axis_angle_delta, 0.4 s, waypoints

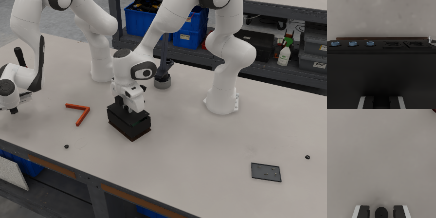R 545 -582 801, -32 -55 -77, -87 50 0, 28. L 393 2 871, -1 1 -100, 38 92 0, 17. Camera 1275 567 1697, -71 -31 -63, -41 91 1

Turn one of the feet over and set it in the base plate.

right position: 0.0 0.0 0.0
left position: 0.0 0.0 -1.4; rotation: -0.42 -0.91 0.00 0.1; gripper: 0.0
